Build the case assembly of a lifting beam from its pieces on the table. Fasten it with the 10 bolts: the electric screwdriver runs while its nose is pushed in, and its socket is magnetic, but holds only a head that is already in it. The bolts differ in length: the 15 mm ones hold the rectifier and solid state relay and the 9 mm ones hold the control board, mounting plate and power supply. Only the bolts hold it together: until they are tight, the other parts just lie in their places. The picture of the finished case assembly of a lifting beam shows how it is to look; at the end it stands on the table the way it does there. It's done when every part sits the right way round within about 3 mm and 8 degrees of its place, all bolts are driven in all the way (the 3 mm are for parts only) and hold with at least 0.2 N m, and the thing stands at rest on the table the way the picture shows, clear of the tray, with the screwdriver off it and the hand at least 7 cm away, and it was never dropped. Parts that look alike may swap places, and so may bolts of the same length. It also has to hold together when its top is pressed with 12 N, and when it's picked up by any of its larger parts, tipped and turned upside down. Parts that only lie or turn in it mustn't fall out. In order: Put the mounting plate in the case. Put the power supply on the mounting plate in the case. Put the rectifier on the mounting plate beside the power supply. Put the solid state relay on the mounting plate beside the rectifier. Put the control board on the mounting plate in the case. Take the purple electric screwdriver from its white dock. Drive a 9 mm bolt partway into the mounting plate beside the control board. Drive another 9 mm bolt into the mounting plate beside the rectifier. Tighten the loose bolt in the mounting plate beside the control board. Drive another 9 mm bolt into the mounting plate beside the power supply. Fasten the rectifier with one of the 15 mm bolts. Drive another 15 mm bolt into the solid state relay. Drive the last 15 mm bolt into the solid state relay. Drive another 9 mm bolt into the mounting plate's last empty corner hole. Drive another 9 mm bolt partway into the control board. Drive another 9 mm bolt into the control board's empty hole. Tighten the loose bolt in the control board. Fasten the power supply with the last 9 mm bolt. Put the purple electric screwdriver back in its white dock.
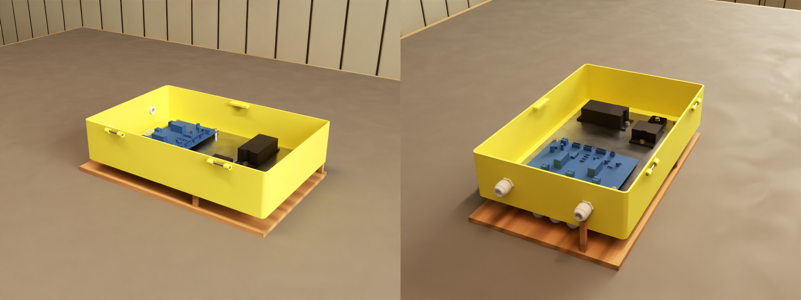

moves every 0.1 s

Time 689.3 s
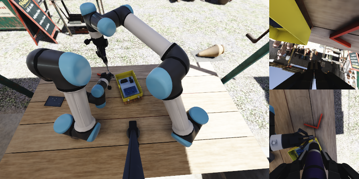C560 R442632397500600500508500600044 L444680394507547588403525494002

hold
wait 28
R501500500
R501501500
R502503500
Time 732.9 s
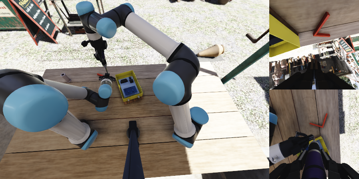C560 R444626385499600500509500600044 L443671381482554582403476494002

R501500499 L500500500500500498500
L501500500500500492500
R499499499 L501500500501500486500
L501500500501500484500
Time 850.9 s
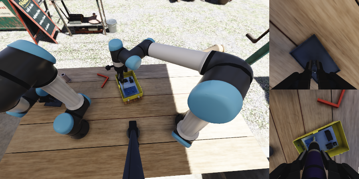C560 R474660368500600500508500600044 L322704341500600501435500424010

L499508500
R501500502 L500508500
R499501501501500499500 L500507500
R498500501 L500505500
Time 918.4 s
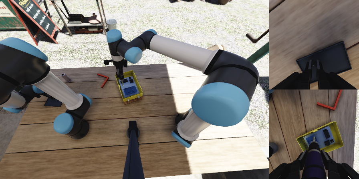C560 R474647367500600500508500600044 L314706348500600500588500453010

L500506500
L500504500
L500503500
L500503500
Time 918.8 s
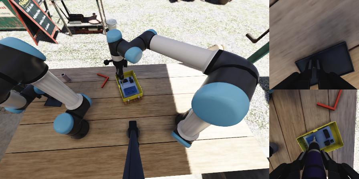C560 R474647367500600500508500600044 L314708348500600500588500453010

L500503500
hold
hold
hold
hold
hold
hold
hold
L500501500
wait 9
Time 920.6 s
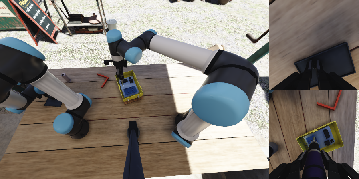C560 R474647367500600500508500600044 L314709348500600500588500453010

L500501500501500500495
L500501500502500499495
L500501499502500499494
hold
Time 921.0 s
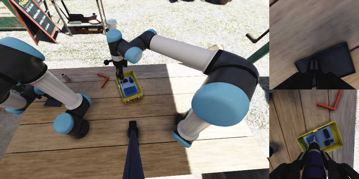C560 R474647367500600500508500600044 L314709348501600502588500453002

L500501500
hold
L500499500
L500496500
L500493500
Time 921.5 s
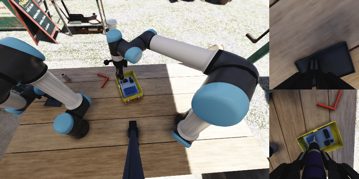C560 R474647367500600500508500600044 L314708348501600503588500453002

L500492500
L500494500
hold
hold
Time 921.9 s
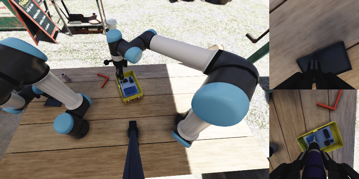C560 R474647367500600500508500600044 L314706348501600503588500453002

hold
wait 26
R500498500
R499493500 L501496500
R498488500 L503491501
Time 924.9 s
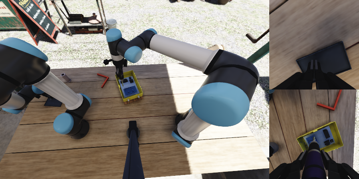C560 R474646367500600500508500600044 L314705348501600503588500453002

R493485503 L510490504
R487485507 L519491507500499498500
R477484514 L531492510500497495500
R468483519 L541491513501495491500
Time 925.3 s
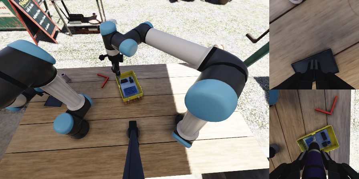C560 R467639372500600500508500600044 L325701351505600503590497456002

R462482522 L548492514500492486500
R461482522 L551492515499489481500
R463485522 L551492516497488479500
R466488520 L551491517495488478500
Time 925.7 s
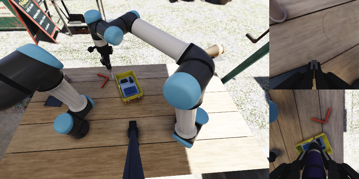C560 R450632381500600500508500600044 L346697358529596503592473471002

R473492515 L550492516493487478500
R481495510 L551492516490487479500
R490501506 L551491515487487480500
R496506502 L551490515484488480500
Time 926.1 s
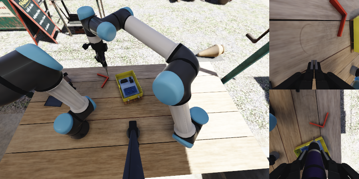C560 R443631385500600500508500600044 L369693365555583495583445496002

R499505501 L550491515482488481500
R500501500 L550491515480488483500
L550491516478488484500
L550491516476489485500
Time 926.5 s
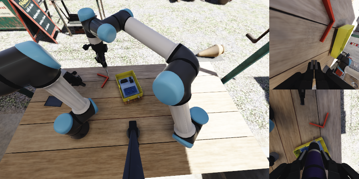C560 R443633385500600500508500600044 L390689371574565483567431529002

L549491515474490487500
L550491515472490489500
L549491515471491490500
L549490515470492492500
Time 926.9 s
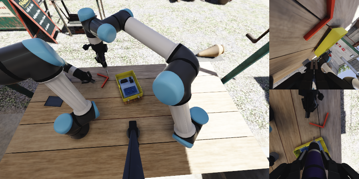C560 R443633385500600500508500600044 L412685377585544470552443564002

L549491515469493494500
L549492516470494495500
L546493516476495497500
L542493515483496498500
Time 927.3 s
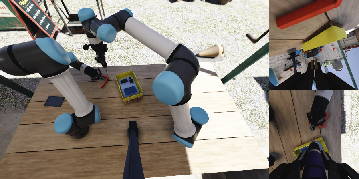C560 R443633385500600500508500600044 L433681384589527462545471585002

L532494511490498498500
L521497507496499499500
L511499505
L504500502
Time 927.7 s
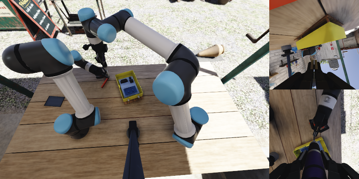C560 R443633385500600500508500600043 L441680387589523462544476587002

hold
L500499500
hold
hold
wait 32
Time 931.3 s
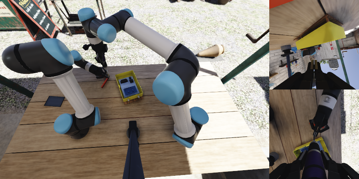C560 R443633385500600500508500600043 L441680387589523462543476587002

L499500500500499502500
L499499501503499507500
L499499501505499510500
hold
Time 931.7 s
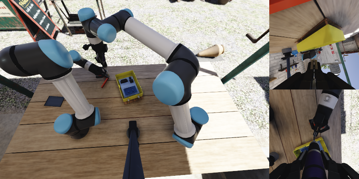C560 R443633385500600500508500600043 L440680387587533464545476586002

L500499500501499502500
hold
hold
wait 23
R499500501
